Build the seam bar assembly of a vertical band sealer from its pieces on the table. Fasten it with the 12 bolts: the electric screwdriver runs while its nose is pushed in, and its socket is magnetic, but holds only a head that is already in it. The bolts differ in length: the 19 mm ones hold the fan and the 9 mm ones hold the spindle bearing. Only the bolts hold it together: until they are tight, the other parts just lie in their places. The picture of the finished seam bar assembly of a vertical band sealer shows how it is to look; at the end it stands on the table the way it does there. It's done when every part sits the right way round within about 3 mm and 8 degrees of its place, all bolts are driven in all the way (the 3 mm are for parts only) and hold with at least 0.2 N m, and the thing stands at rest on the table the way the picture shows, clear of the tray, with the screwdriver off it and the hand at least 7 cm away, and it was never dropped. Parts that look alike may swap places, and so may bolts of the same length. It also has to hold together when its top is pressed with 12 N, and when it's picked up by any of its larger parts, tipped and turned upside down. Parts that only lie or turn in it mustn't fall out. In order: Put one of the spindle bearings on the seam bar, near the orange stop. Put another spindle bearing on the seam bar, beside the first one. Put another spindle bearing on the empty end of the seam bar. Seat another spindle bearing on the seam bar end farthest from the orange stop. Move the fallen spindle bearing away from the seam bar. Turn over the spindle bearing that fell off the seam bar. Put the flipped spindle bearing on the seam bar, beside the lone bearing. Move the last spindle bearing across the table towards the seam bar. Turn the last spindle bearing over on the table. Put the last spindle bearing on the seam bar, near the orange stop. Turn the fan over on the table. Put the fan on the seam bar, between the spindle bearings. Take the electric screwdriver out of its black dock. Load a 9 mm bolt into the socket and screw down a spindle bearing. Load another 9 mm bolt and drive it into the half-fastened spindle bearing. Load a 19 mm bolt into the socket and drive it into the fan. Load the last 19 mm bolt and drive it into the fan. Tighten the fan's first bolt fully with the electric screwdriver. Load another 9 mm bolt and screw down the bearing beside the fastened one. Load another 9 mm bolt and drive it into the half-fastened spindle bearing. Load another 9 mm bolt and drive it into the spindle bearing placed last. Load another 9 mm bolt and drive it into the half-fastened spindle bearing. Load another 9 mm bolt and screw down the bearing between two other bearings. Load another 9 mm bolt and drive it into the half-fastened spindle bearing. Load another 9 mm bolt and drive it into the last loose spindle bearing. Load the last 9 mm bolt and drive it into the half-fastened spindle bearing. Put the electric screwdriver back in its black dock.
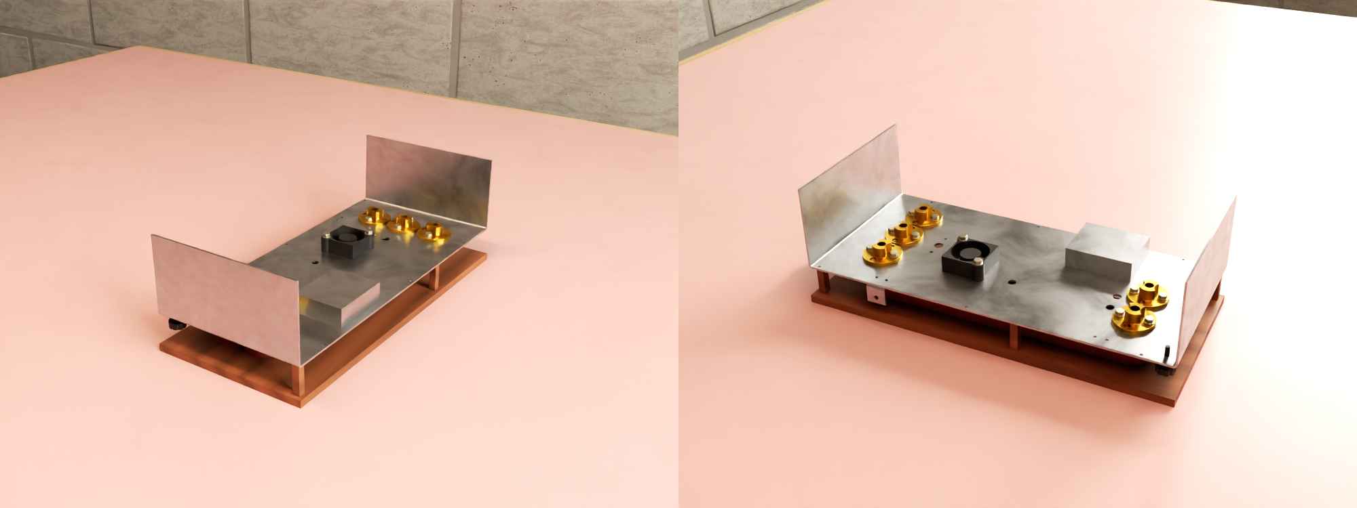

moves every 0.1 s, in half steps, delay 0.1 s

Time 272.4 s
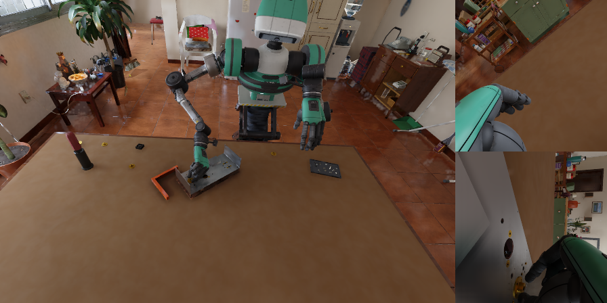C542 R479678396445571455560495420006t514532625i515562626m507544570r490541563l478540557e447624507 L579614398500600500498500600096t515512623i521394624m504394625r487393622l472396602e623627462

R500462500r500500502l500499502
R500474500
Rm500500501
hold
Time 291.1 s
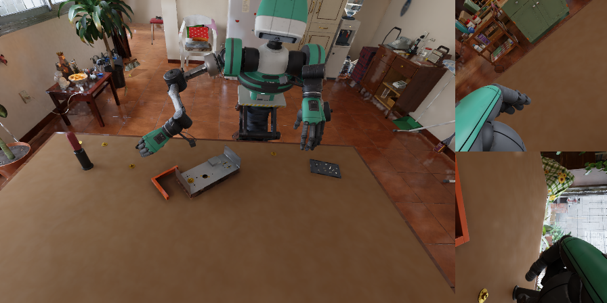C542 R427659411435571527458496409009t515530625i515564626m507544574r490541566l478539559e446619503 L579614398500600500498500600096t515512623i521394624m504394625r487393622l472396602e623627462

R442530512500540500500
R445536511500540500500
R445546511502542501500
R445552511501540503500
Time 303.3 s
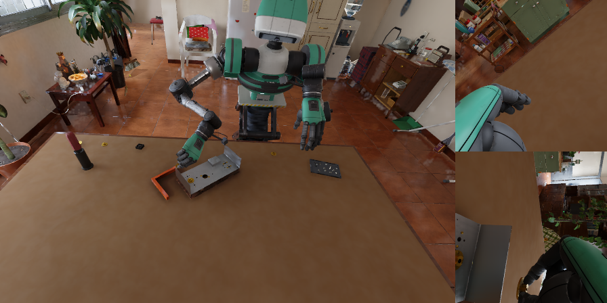C542 R471657394430570490509495400003t514533625i516557626m507544567r490542560l479541555e455628493 L579614398500600500498500600096t515512623i521394624m504394625r487393622l472396602e623627462

R553568482500462500500
R523580491501468498500
R504572498499476497500 L499498502
R498554503498486499500
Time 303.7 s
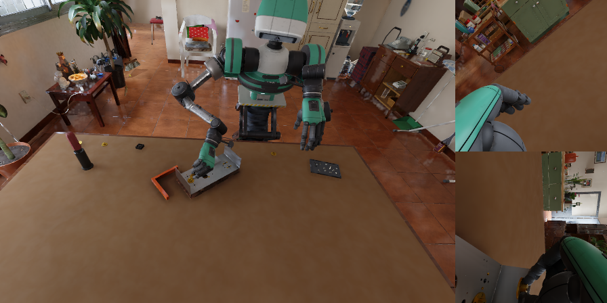C542 R484668389434571473533495406003t514533625i516557626m507544567r490542560l479541555e457631494 L579615398499600500498500600096t515512623i521394624m504394625r487393622l472396602e623627462

R499538504
R499522502
R499514502
R499506502t500505499
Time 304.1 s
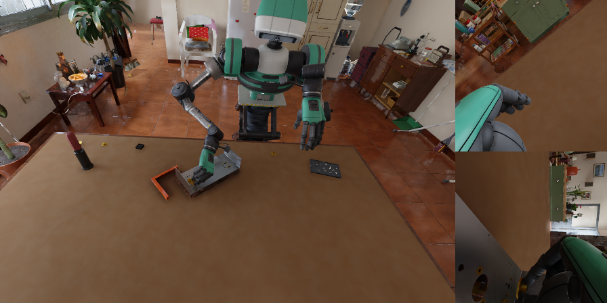C542 R483676389436571469539494408003t514533625i516557626m507544567r490542560l479541555e457633496 L579614398499600500498500600096t515512623i521394624m504394625r487393622l472396602e623627462

R499504502
hold
R500502500
hold
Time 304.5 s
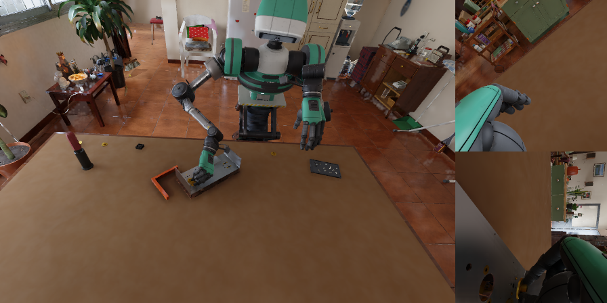C542 R483678390436571469539494408003t513532625i516557626m507544567r490542560l479541555e457633496 L579614398500600500498500600096t515512623i521394624m504394625r487393622l472396602e623627462

hold
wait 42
Rt500506498
hold
hold
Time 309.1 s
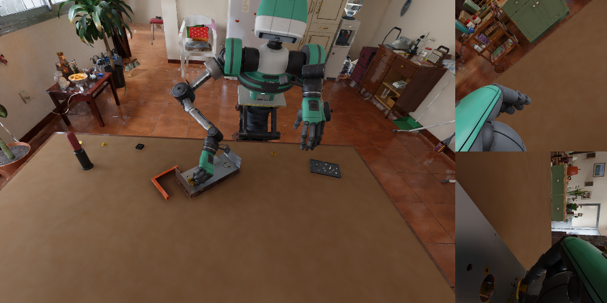C542 R483678390436571469539494408003t513532625i516557626m507544567r490542560l479541555e457633496 L579614398500600500498500600096t515512623i521394624m504394625r487393622l472396602e623627462

hold
hold
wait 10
R502502501497500501500
R504504501
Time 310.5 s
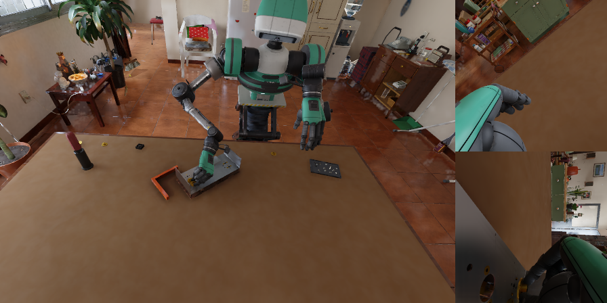C542 R483678389436571469539494408003t513533624i516557626m507544567r490542560l479541555e457633496 L579614398500600500498500600096t515512623i521394624m504394625r487393622l472396602e623627462

R504504501497500501500
R503504499
R502504501
R502504501
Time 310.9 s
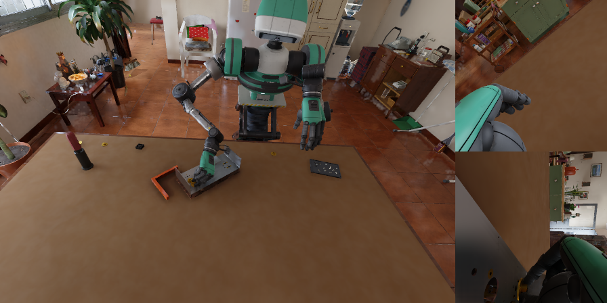C542 R484679389436570468539493408003t513533624i516557626m507544567r490542560l479541555e457634497 L579614398500600500498500600096t515512623i521394624m504394625r487393622l472396602e623627462

R499502502
R497502501
R498502499
R503502499
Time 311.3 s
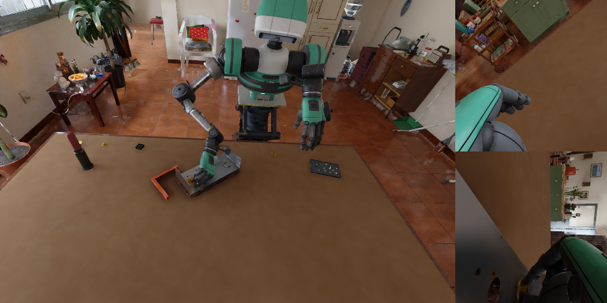C542 R484679389436570468539493408003t513533624i516557626m507544567r490542560l479541555e457634497 L579614398500600500498500600096t515512623i521394624m504394625r487393622l472396602e623627462

R503500502
R502500504t503506499
R499500504
hold
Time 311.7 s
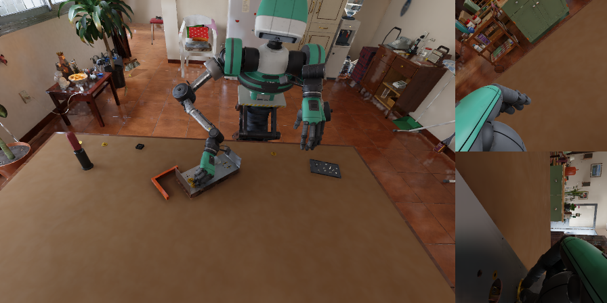C542 R484679390436570468539493408000t514537623i517552624m507544568r490542560l479541555e457634497 L579614398499600500498500600096t515512623i521394624m504394625r487393622l472396602e623627462

R497502501
hold
R498502499
hold
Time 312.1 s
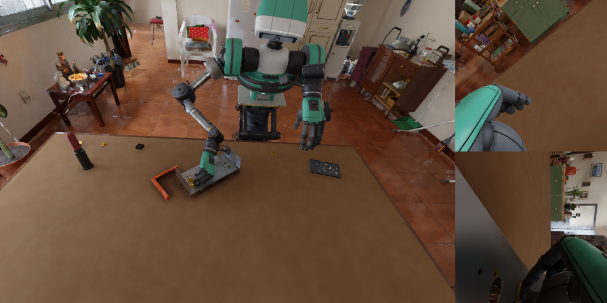C542 R484679390436570468539493408000t515539623i517552624m507544568r490542560l479541555e457634497 L579614398499600500498500600096t515512623i521394624m504394625r487393622l472396602e623627462

hold
hold
R500502500
hold
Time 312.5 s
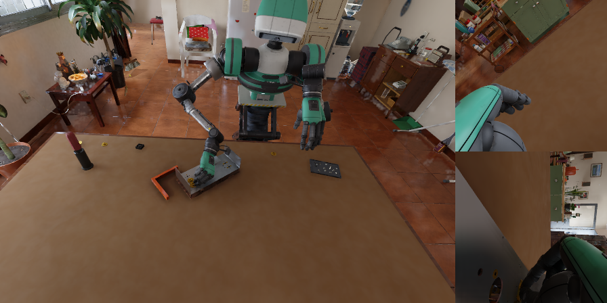C542 R484679390436570468539493408000t515539623i517552624m507544568r490542560l479541555e457634497 L579614398499600500498500600096t515512623i521394624m504394625r487393622l472396602e623627462

Rl500499500
hold
hold
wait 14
R500496500t501506498i501493498m500500501
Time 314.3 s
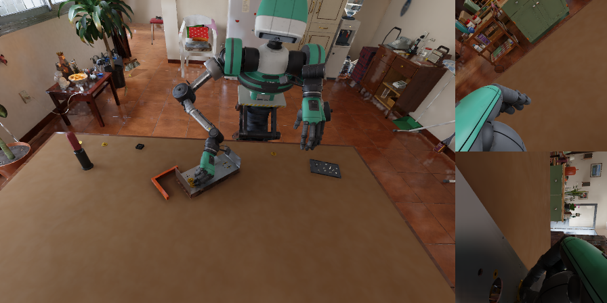C542 R484679390436570468539493408000t515539623i517552624m507544568r490542560l479540555e457634497 L579614398499600500498500600096t515512623i521394624m504394625r487393622l472396602e623627462

R500484500t502518493i503483492
R498472499i503482491
R500474500503500502500t501508497i501493496m500500502r500499502l500500501
R500482500506500502500t501496501i498506501m500499504r500499504l500499504e495486489
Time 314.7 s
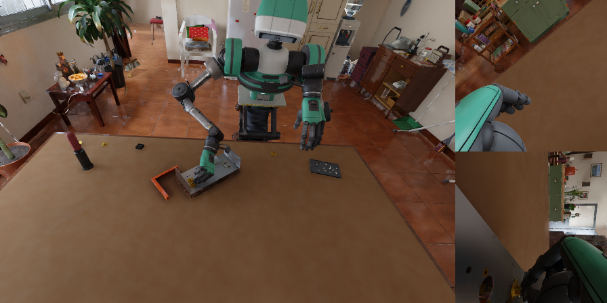C542 R484676390436570468539493408000t515542622i519548623m507544569r490542561l479540555e457633497 L579614398500600500498500600096t515512623i521394624m504394625r487393622l472396602e623627462

R503486499507500500500t501485502i498518502m500500505r500499505l500499505
R501486498507500500500t500491502i498510502
R502488501508500503500t500490501i498511501l500500501
R500490500506500502500t500489500i499510500
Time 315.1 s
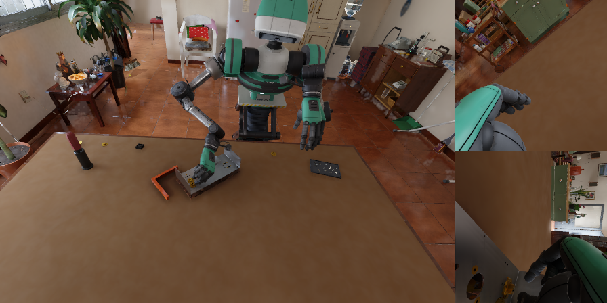C542 R484674390436571471539498408007t515531624i516562626m507544574r490540566l479539560e456631495 L579614398500600500498500600096t515512623i521394624m504394625r487393622l472396602e623627462

Ri499510500
hold
Ri500503500
hold
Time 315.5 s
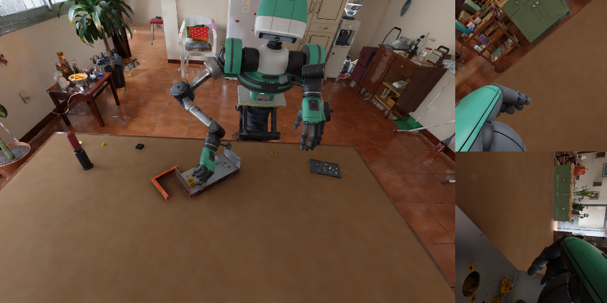C542 R484673390435571473539500408022t515521624i515573626m507544574r490540566l479539560e456631494 L579614398500600500498500600096t515512623i521394624m504394625r487393622l472396602e623627462

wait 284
R502490501
R502464501
R502434501
R500410500
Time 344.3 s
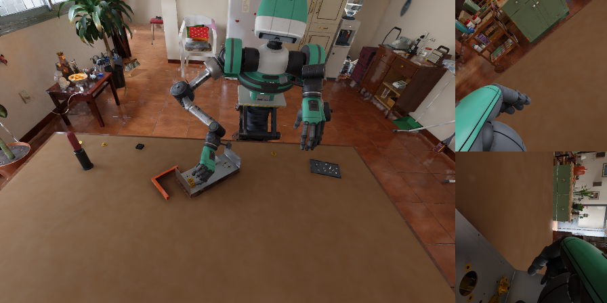C542 R484670390435571473539500408023t515521624i515573625m507544574r490540566l479539560e456630494 L579614398500600500498500600096t515512623i521394624m504394625r487393622l472396602e623627462

R500402500
R500412500
R502436501
R502466501
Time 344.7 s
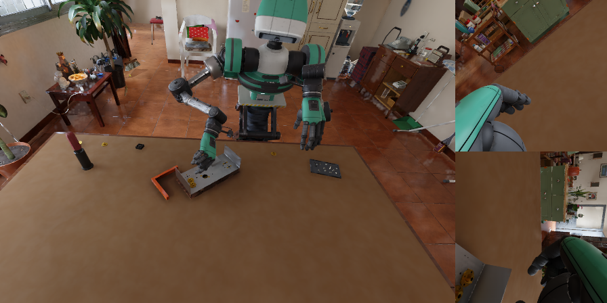C542 R484652390435571473539500408023t515521624i515573625m507544574r490540566l479539560e454625492 L579614398500600500498500600096t515512623i521394624m504394625r487393622l472396602e623627462

hold
hold
hold
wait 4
B500497500
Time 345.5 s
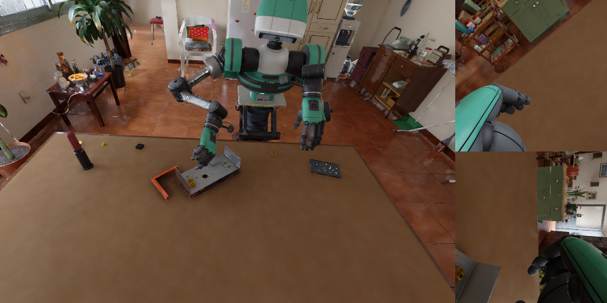C542 R484648390435571473539500408023t515521624i515573625m507544574r490540566l479539560e454624491 L579614398500600500498500600096t515512623i521394624m504394625r487393622l472396602e623627462

B500491500
B500484500
B500478500
B500472500
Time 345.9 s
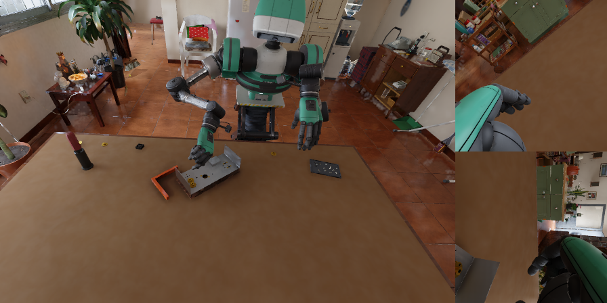C542 R481648390435571473539500408023t515521624i515573625m507544574r490540566l479539560e451624491 L576614398499600500498500600096t515512623i521394624m504394625r487393622l472396602e619627462

B500466499
B500461499
B500455500
B500450500
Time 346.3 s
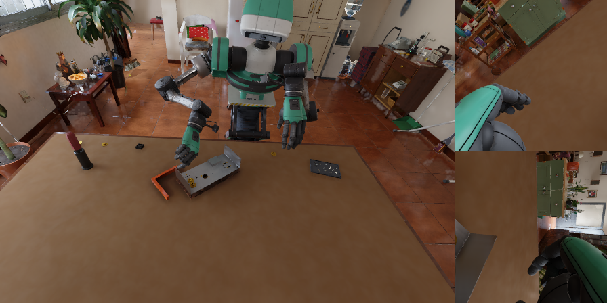C542 R468648390435571473539500408023t515521624i515573625m507544574r490540566l479539560e438624491 L563614397499600500498500600096t515512623i521394624m504394625r487393622l472396602e606627462

B500446499
B500443499
B500440500
B500437500
